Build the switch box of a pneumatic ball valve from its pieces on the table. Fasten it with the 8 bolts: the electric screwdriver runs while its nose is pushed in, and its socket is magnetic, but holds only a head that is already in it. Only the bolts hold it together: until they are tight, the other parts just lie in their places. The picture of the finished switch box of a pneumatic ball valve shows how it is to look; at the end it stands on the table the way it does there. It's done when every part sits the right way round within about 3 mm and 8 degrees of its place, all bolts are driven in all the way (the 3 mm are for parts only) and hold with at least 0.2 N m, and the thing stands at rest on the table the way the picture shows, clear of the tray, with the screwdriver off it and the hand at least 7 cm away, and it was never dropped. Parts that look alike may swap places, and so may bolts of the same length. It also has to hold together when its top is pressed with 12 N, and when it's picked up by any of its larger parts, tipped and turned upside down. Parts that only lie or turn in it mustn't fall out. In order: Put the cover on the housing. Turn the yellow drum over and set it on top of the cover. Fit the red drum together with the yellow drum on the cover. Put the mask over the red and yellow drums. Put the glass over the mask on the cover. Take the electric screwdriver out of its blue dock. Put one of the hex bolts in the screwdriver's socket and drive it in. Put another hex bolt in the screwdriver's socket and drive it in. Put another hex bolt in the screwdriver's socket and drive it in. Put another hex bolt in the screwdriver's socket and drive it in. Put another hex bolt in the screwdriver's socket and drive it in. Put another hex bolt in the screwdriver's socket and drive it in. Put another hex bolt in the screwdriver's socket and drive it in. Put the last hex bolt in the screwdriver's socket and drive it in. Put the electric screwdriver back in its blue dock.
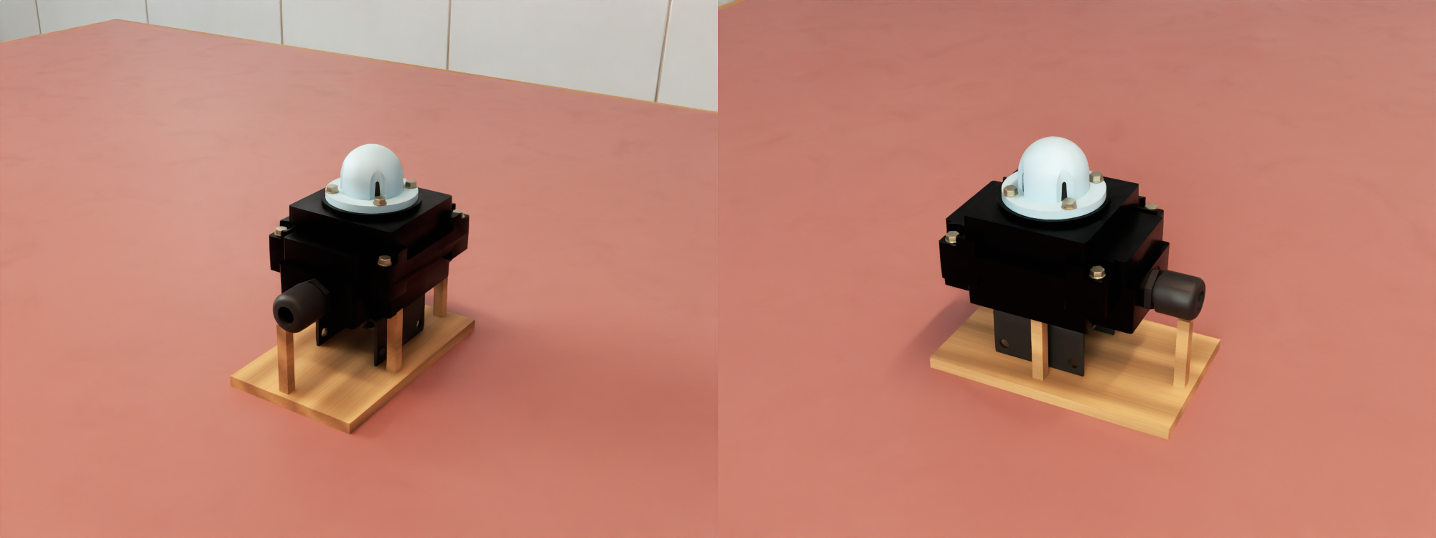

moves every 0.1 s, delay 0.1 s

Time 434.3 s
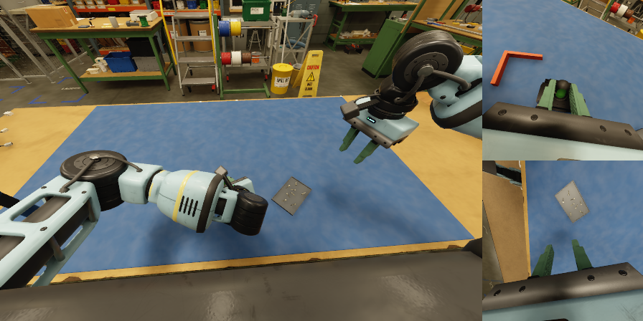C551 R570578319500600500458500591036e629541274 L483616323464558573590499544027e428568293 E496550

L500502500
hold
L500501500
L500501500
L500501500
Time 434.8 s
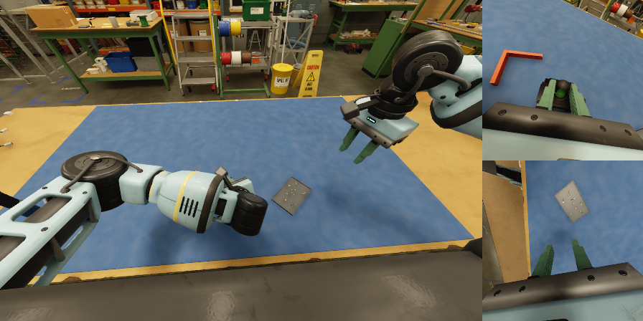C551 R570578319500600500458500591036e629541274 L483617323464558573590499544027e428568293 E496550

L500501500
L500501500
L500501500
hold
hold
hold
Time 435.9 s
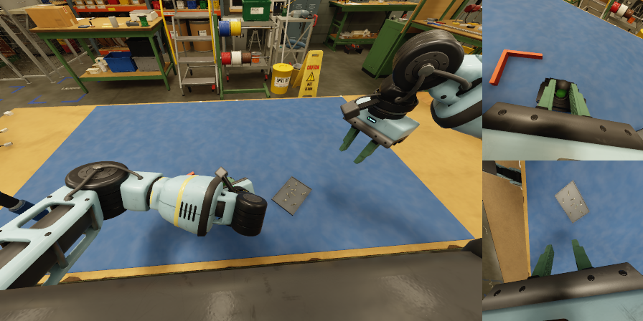C551 R570578319500600500458500591036e629541274 L483617323464558574590499544027e427574290 E496550

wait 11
L500501500
L500502500
hold
L500501500
L500501500
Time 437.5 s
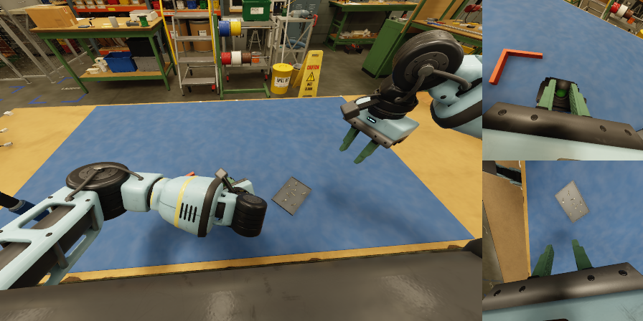C551 R570578319500600500458500591036e629541274 L483617323464557574590499544027e427574290 E496550

L500502500
hold
L500501500
L500501500
hold
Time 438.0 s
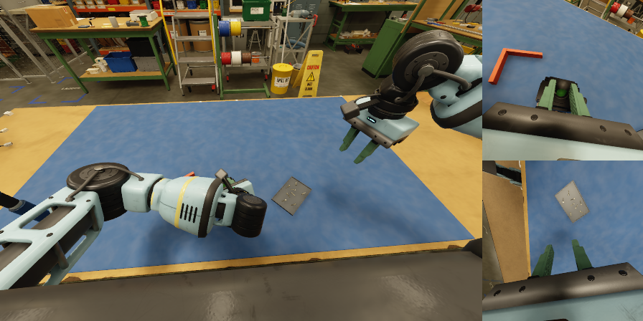C551 R570578319500600500458500591036e629541274 L483618323464557574590499544027e427575290 E496550

L500501500
L500502500
hold
hold
L500501500
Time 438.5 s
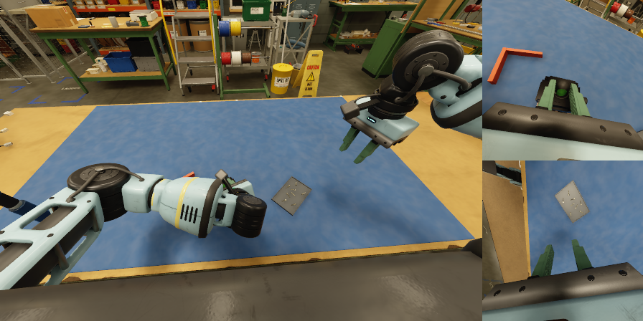C551 R570578319500600500458500591036e629541274 L483619323464557574590499544027e427575290 E496550

hold
L500502500
hold
hold
L500501500
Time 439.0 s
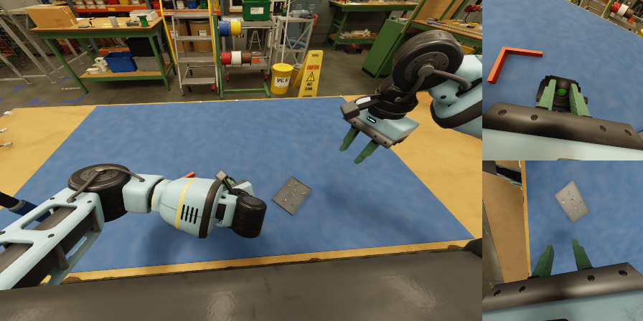C551 R570578319500600500458500591036e629541274 L483620323464557574590499544027e427575290 E496550

hold
L500501500
L500501500
L500502500
hold
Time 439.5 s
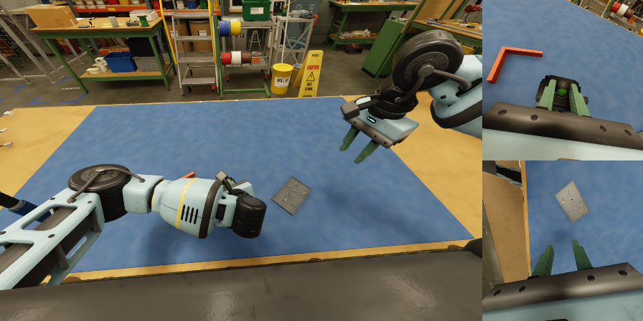C551 R570578319500600500458500591036e629541274 L483620323464557574590499544027e427575290 E496550

hold
L500501500
hold
L500501500
hold
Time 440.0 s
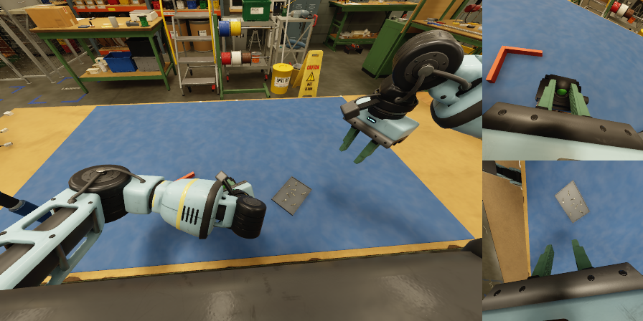C551 R570578319500600500458500591036e629541274 L483621323464557574590499544027e427576290 E496550

L500502500
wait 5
Le499506497
hold
hold
hold
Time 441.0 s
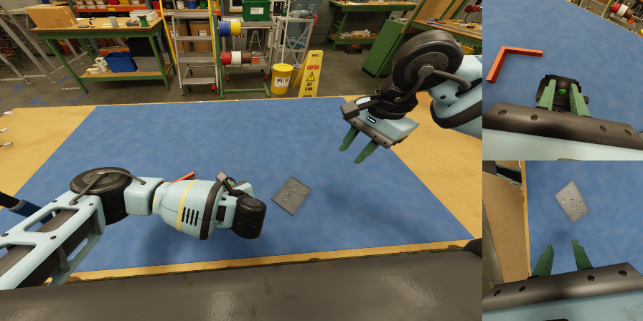C550 R570578319500600500458500591036e629541274 L483621323464557574590499544027e427577289 E496550

hold
hold
hold
hold
hold
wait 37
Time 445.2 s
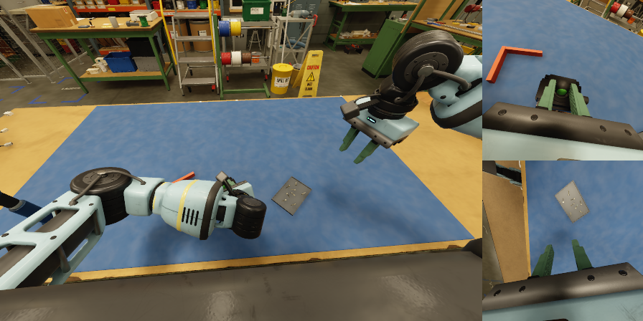C550 R570578319500600500458500591036e629541274 L483621323464557574590499544027e427577289 E496550

hold
hold
hold
hold
hold
hold
hold
hold
hold
hold
hold
hold
hold
hold
hold
hold
hold
hold
hold
hold
hold
hold
hold
hold
hold
hold
hold
hold
hold
hold
hold
hold
hold
L500502500
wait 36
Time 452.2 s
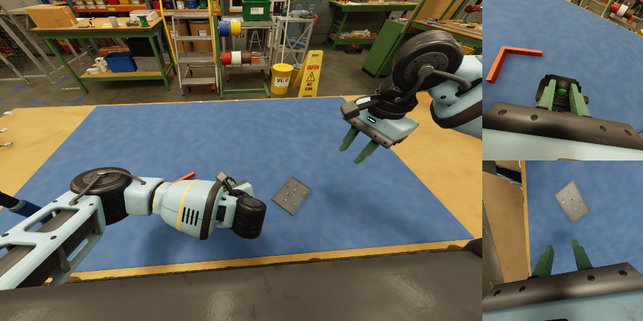C550 R570578319500600500458500591036e629541274 L483621323464557574590499544027e427577289 E496550

hold
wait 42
L500502500500500500514
L500502500500500500513
hold
hold
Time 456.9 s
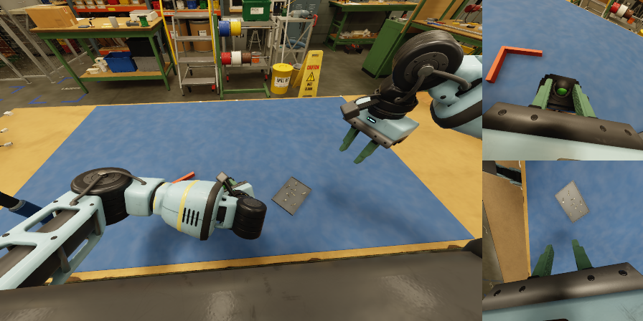C551 R570578319500600500458500591036e629541274 L483621323464557574590499544040e427577289 E496550

L500500500
L500499499e500495502
L501496498
L502492497e503490505
L504488493496500498500e501485506
L505484488490500495500e498482507
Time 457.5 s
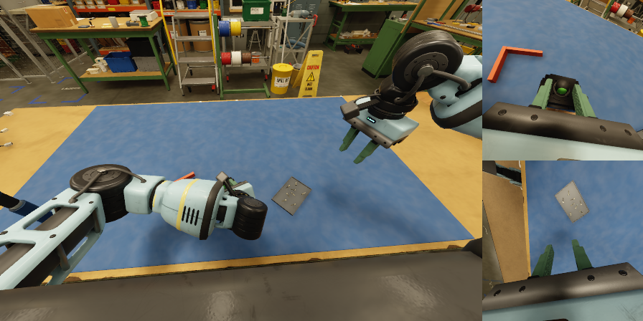C551 R570578319500600500458500591036e629541274 L484619322464557574590499544040e428575290 E496550

L505485488488500494500e496483506
L504491491489500495500e496487504
L503495495493500497500
hold
hold
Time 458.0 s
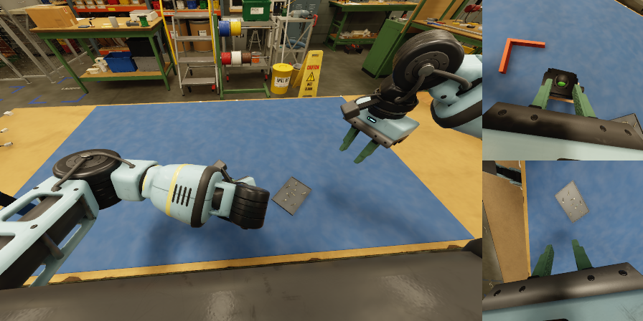C551 R570578319500600500458500591036e629541274 L486613317470571563590499544040e427567293 E496550

hold
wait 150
L499499500500500500507
L497496500e498493502
L494492500499499499500e494486503
L483490501497498497500e482478502
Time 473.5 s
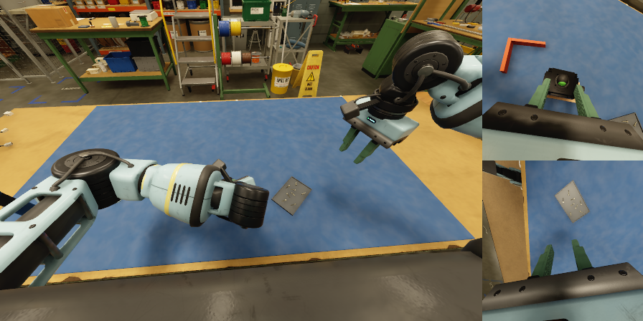C551 R570578319500600500458500591036e629541274 L486612317470572563590499544047e426566293 E496550

L471491502496497495500e468471500
L460495502495495493500e456473495
L454499502493494492500
L452501503493494492500
L451502503493494492500e445495473
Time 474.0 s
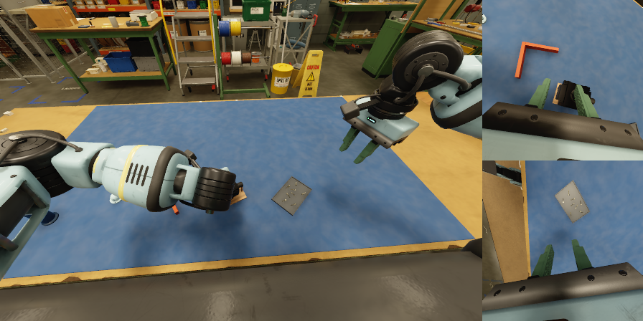C551 R570578319500600500458500591036e629541274 L469609318473579554586494551047e407554291 E496550

L452504502492494492500
L452505503493494492500
L451507502493493493500
L452507502492493493500e463495466
L452508502492493493500
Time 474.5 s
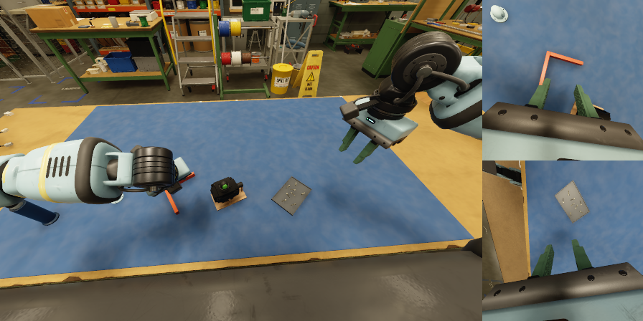C551 R570578319500600500458500591036e629541274 L442612319480589540578489562047e380553274 E496550

L452509502493494494500
L451510502493493494500
L452509502492493494500
L452510502492493494500e485495476
L452511502492493494500
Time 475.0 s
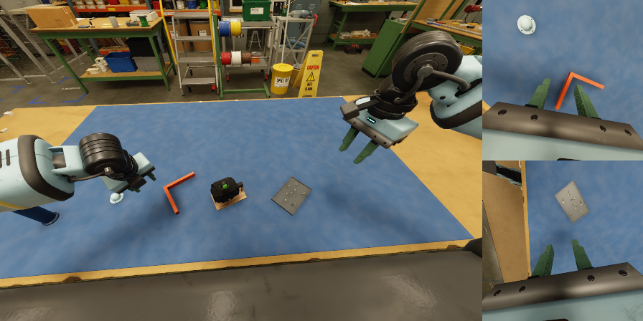C551 R570578319500600500458500591036e629541274 L416616320488596524568490573047e366552256 E496550

L453512502492493495500
L453513502492493495500
L454514502492493495500
L456516502493493496500
L462518502494494497500
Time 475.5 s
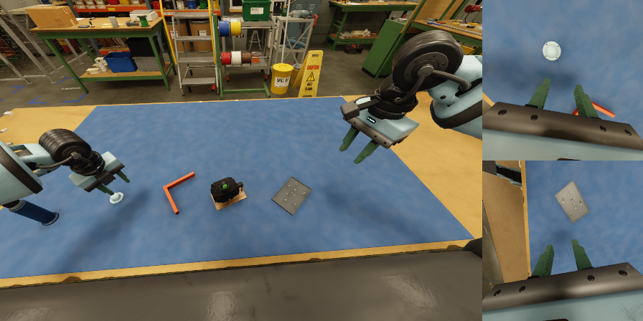C551 R570578319500600500458500591036e629541274 L390623321496600508557495582047e362552248 E496550

L470518501495496498500
L482515501497498499500
L492512500498499500500
L498506500
hold
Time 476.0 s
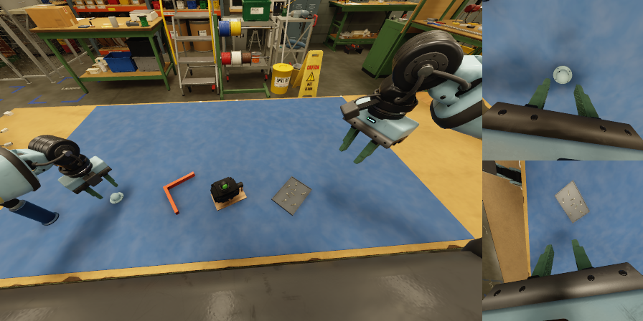C551 R570578319500600500458500591036e629541274 L376632321500600500551500586047e363554249 E496550

L499500500
hold
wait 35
L500504500
L501509500
L501515500e502502504
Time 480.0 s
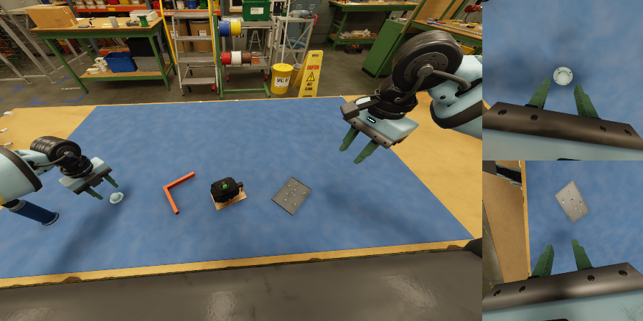C551 R570578319500600500458500591036e629541274 L376633321500600500551501586047e363555249 E496550

L500520501
L500519501
L501516500
L500511500
L500507499
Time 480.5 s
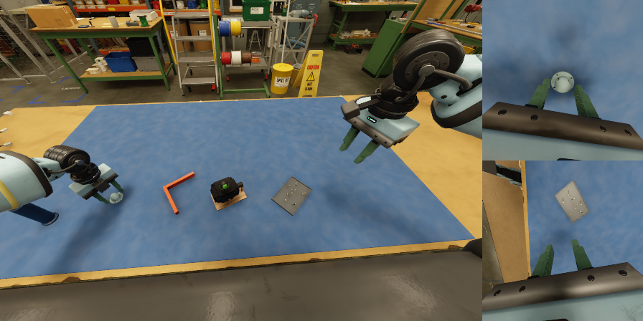C551 R570578319500600500458500591036e629541274 L377642321500600500551501586047e364557251 E496550

L500503500
hold
hold
L500500500500500500460
L500500500500500500460
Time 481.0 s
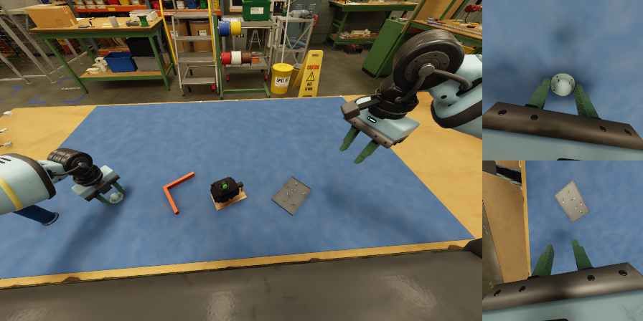C551 R570578319500600500458500591036e629541274 L376644321499600500551501586047e365558252 E496550

L500500500500500500460
hold
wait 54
L500496500
L500491500
L504483500499500497500
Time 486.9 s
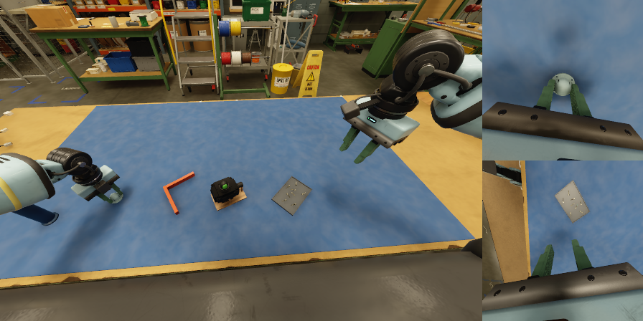C551 R570578319500600500458500591036e629541274 L376642321499600500551501586031e364558252 E496550

L510476499497500493500
L521472497494500485500
L532472495491500478500
L539474495489500474500
L541474496488500472500
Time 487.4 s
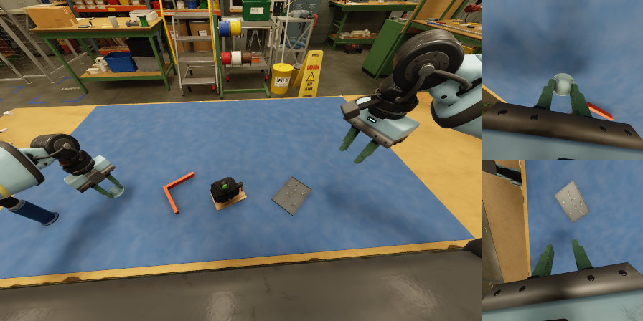C551 R570578319500600500458500591036e629541274 L387629320525596490550496586031e364555251 E496550

L541474496489500472500
L540474496489500472500
L539474495488500472500
L538472496488500472500
L538471496489500472500e510510510
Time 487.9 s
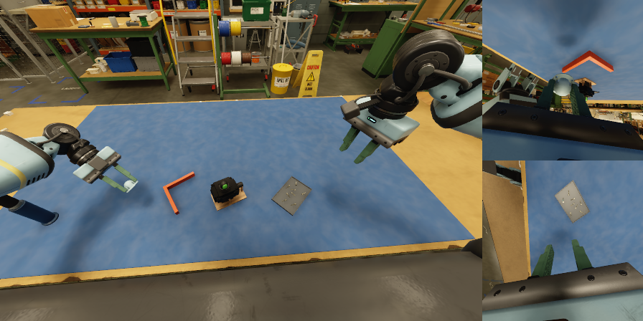C551 R570578319500600500458500591036e629541274 L409615318569567472546489588031e368560258 E496550

L538471496489500472500
L533472496490500475500
L528474497491500479500
L519478498494500486500
L510485499497500492500
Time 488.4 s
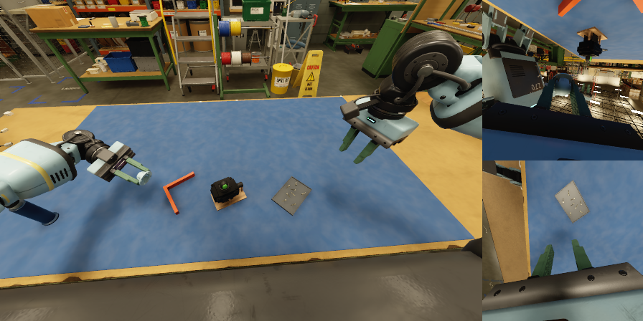C551 R570578319500600500458500591036e629541274 L427600316590524464540486590031e373566262 E496550

L504492499
L502498499499500499500
L500500500
hold
hold
hold
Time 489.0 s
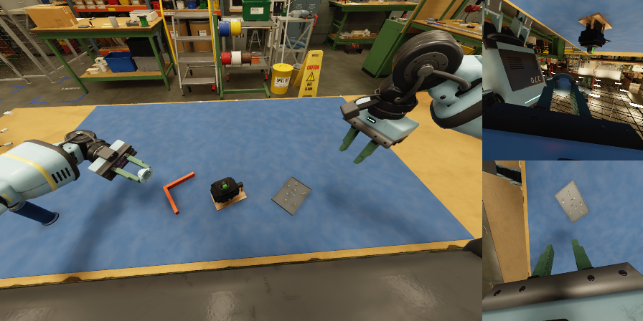C551 R570578319500600500458500591036e629541274 L429597316591519463540486591031e373567262 E496550

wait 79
L501499500501500500500
L503497500503500500500
L506495501507501501500
L511496502514503503500
L517498502520505505500
L522501501525507506500
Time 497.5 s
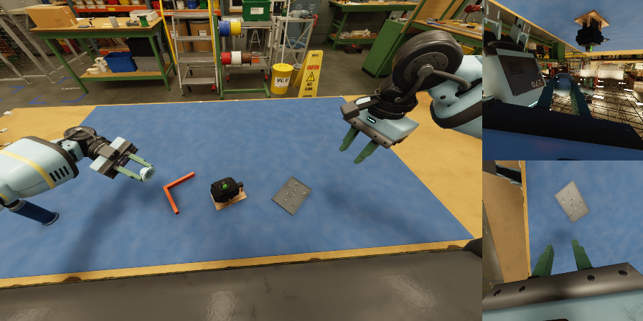C551 R570578319500600500458500591036e629541274 L432595316590525464542476588031e373565261 E496550

L524503501528509506500
L525504503529511506500
L525505503529513507500
L525505503527514508500
L524505503526515508500e507491511
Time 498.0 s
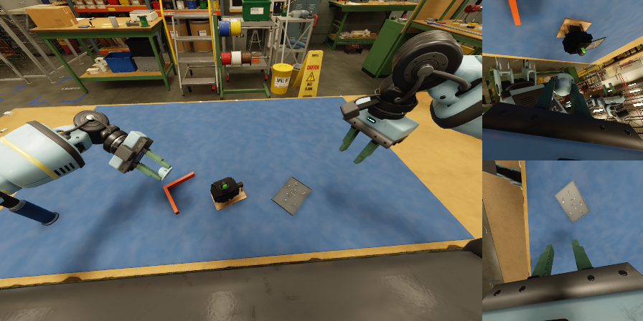C551 R570578319500600500458500591036e629541274 L445597317578553468561444556031e373562263 E496550

L524506502525517508500
L523506502524519508500
L524507502523520509500
L524507503522521510500
L523507503521522510500
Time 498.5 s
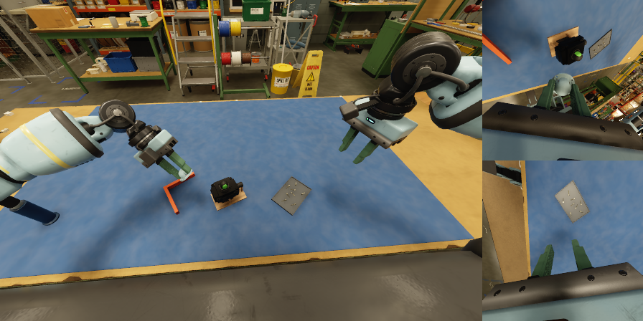C551 R570578319500600500458500591036e629541274 L458601319558578476580441503031e379559271 E496550

L523508503520522510500
L523507503518523511500
L522507503516524512500
L522508504515525513500
L523510504513526513500
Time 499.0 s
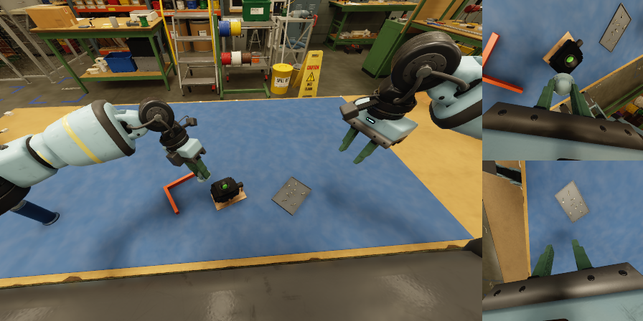C551 R570578319500600500458500591036e629541274 L470605321532594487579466450031e391556282 E496550

L523510503512526513500e535489520
L521511502510525514500
L518512502508521512500
L514514502505516509500
L507513501502509505500
